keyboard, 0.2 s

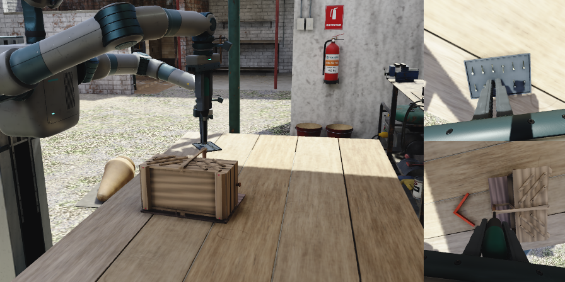R -29 263 1393, 0 100 0, -55 0 -83, 32. L -48 541 1970, 0 100 0, 39 1 -92, 7. Base. Camera 1329, 0 26 96, 100 2 0

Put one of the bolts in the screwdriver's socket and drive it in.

R> a1 f1 w1 x10 L> f2
